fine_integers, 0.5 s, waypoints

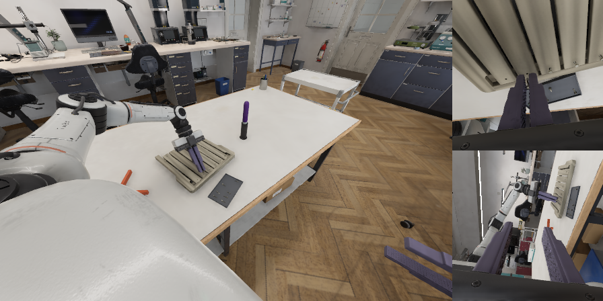R 433 -177 980, 0 100 0, 1 0 -100, 46. L 422 423 817, -10 -53 -84, 98 -19 0, 6. Base. Head 38 42. Camera 135 52 1342, 58 46 -67, 62 -78 0
43281,-17688,98009,-15721,-54,-34,4604,42172,42334,81719,20995,17268,-6112,610,0,0,0,6697,7362

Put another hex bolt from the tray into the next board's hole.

43277,-17672,97956,-15721,-53,-29,4604,42260,42285,80792,20985,17280,-6112,360,2,-1,5,6726,7361
